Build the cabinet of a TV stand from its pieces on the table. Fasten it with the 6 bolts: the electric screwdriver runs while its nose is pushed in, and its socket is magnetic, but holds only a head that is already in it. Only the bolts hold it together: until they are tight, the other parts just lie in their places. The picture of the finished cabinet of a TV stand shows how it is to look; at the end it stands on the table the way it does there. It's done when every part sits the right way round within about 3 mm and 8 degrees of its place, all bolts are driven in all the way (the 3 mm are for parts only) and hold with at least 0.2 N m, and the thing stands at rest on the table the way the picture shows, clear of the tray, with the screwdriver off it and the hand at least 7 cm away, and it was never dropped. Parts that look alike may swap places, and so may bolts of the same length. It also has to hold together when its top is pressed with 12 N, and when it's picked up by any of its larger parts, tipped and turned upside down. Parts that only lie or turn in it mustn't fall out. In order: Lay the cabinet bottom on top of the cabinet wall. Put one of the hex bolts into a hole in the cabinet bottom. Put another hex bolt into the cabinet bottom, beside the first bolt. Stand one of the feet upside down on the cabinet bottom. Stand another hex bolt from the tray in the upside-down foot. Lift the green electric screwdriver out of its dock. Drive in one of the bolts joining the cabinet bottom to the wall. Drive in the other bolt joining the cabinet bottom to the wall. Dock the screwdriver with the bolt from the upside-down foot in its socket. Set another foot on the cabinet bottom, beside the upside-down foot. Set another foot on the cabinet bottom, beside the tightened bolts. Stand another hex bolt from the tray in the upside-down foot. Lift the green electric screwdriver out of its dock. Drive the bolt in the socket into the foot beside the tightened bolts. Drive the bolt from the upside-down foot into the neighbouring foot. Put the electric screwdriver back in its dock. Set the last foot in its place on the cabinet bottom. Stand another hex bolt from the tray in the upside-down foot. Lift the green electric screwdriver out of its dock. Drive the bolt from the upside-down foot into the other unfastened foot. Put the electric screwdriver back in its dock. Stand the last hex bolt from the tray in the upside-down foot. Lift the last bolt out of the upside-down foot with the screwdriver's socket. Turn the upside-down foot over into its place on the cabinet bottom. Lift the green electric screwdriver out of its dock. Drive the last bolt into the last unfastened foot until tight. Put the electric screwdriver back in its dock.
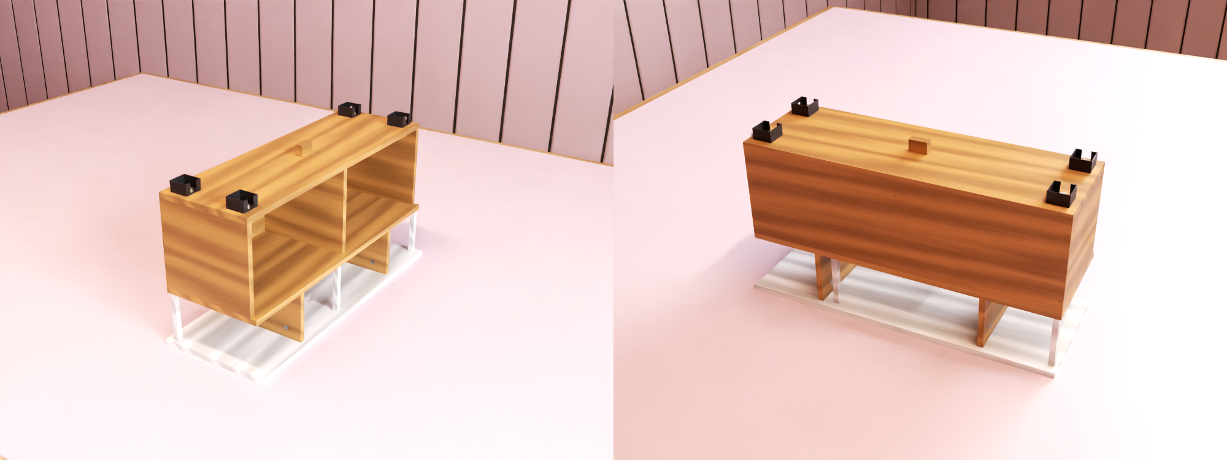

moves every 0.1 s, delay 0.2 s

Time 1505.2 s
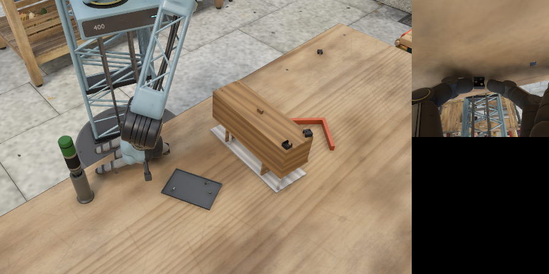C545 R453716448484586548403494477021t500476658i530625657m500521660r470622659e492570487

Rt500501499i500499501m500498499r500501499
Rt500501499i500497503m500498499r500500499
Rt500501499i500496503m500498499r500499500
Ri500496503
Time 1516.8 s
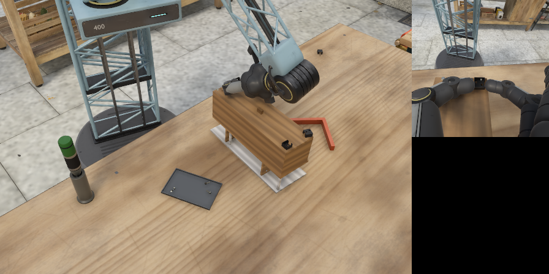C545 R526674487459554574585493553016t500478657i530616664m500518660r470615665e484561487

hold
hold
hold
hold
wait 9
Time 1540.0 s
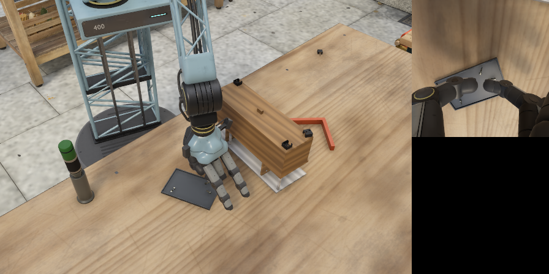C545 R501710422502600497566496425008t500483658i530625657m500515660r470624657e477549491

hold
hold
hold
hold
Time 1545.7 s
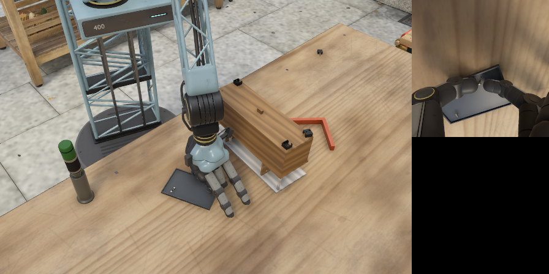C545 R502716422502600497566496425008t500484658i530625657m500515660r470624657e479553488

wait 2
Rt500503500m500496500
Rt500505500m500495500
Rm500495500
Rt500504500m500495500
Rt500504500m500496500
Rt500500499i500499501m500498498r500499501
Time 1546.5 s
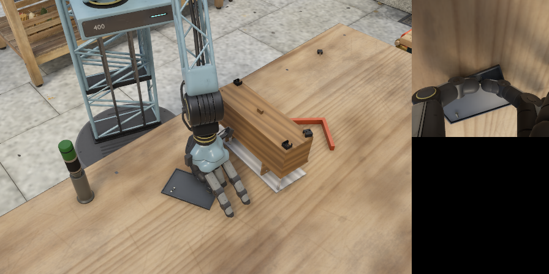C545 R502717422502600497566496425000t500487658i530625657m500510660r470624657e479553488

Ri500495505m500498498r500496503
Ri500493506r500495504
R500498500i500493506r500495504
R500496499t500501499i500496503r500497503
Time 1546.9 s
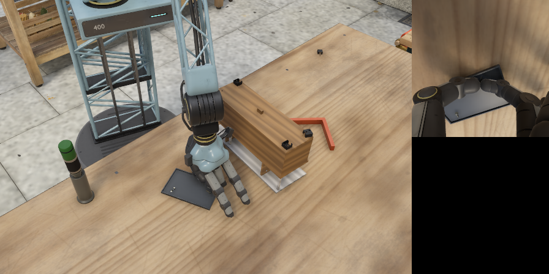C545 R502717422502600497566496425000t500487658i530623659m500510660r470622658e479553488

R500493499i500496503r500497503
R499492500r500496503
R499493501i500496503r500494504
hold
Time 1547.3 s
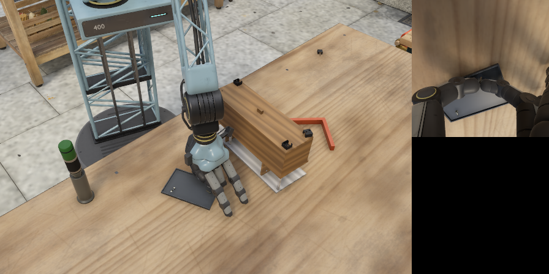C545 R502715422502600497566496425000t500487657i530617664m500510660r470618662e478552489

hold
Rr500499501
hold
hold
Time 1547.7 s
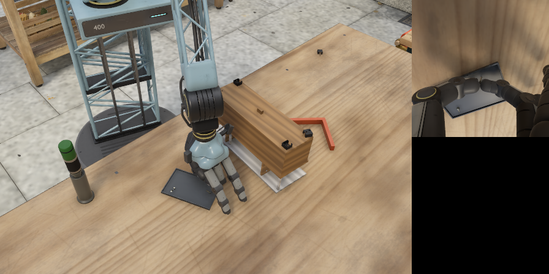C545 R501713422502600497566496425000t500487657i530613666m500510660r470613666e478551489

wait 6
R501494500
R501485501
R503472501500499500500
R505462502
R508455502500498500500
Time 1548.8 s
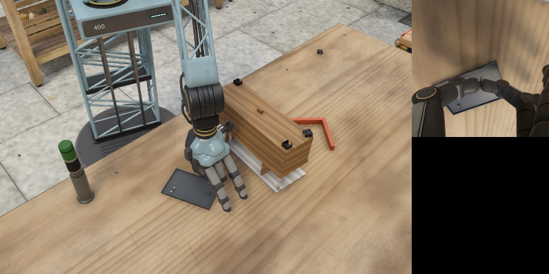C545 R502708422502600497567496426000t500487657i530613666m500510660r470613666e477547492

R510451503501498500500
R512450503501498500500
R515451505501498501500
R522455508501498501500
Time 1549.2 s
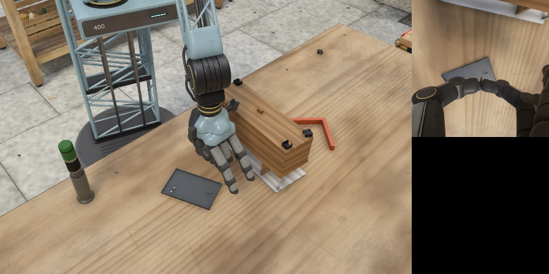C545 R506688423503600497569496427000t500487657i530613666m500510660r470613666e474537501

R531461510501497500500e507488523
R540472511
R546484513500498500500
R549494513500498501500
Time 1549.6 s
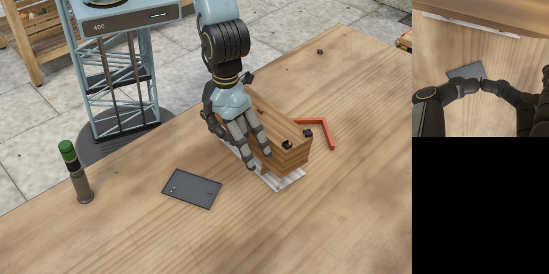C545 R515673427503600498571496430000t500487657i530613666m500510660r470613666e474531508

R548500513501498500500
R541504511501498500500
R529508508
R517510505
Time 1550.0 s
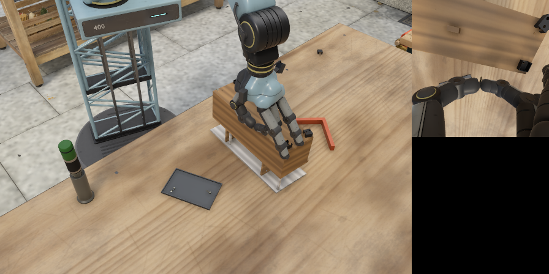C545 R537671432502600498573497432000t500487657i530613666m500510660r470613666e484535513

R507511502
R501508500
R499504500t500502499
hold
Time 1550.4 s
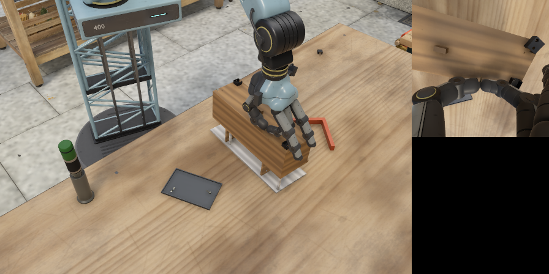C545 R541675433502600499573498432000t500487657i530613666m500510660r470613666e487538512

hold
hold
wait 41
Rm500498500
hold
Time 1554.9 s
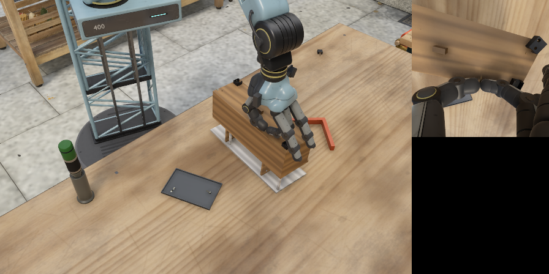C545 R541675433502600498573497432000t500487657i530613666m500510660r470613666e487538512

hold
hold
hold
Rm500498499
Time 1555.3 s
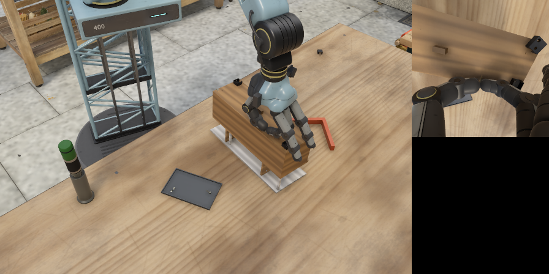C545 R541675433502600498573497432000t500487657i530613666m500510660r470613666e487538512

hold
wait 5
R500501500
R500503500
R500503500
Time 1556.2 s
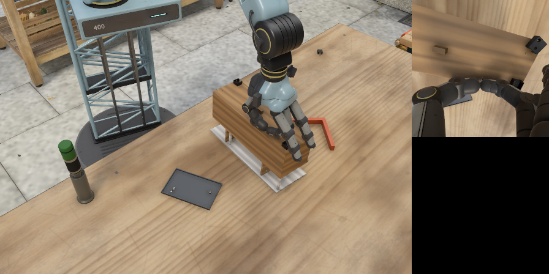C545 R541675433502600498573497432000t500487657i530613666m500510660r470613666e487538512

hold
R500500501t500501500m500499500
Rt500499500m500501500
R500500500
Rt500498500m500502500
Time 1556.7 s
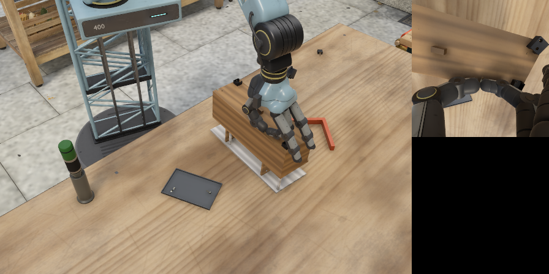C545 R541676434502600498573497432000t500487657i530613666m500510660r470613666e487539512

Rt500497500i500503498m500504500r500503498
Rt500497500i500507495m500504500r500507495
Ri500509493r500509493
Ri500507494r500508494
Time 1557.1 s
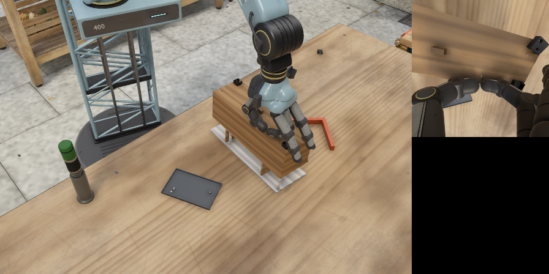C545 R541676433502600498573497432004t500485658i530615665m500512660r470614665e487539512

Ri500505496r500506495
hold
Ri500503497
Rr500503497
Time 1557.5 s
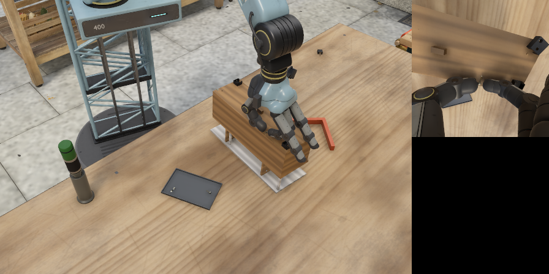C545 R541676434502600498573497432007t500484657i530622659m500514660r470624658e487539512

hold
hold
hold
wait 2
R500498500501500498500
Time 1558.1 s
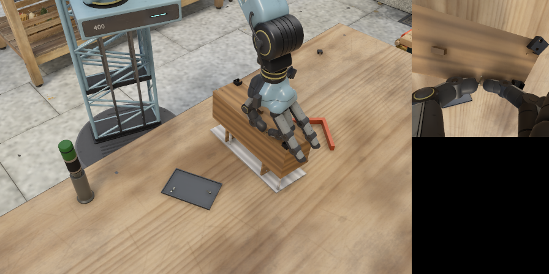C545 R541676434502600498573497432007t500484657i530625657m500514661r470622659e487539512

R499496499504501496500
R497496498508502491500e484499484
R496498497513502486500e479501476
R496499497516502483500e475504469
R496499497518503481500
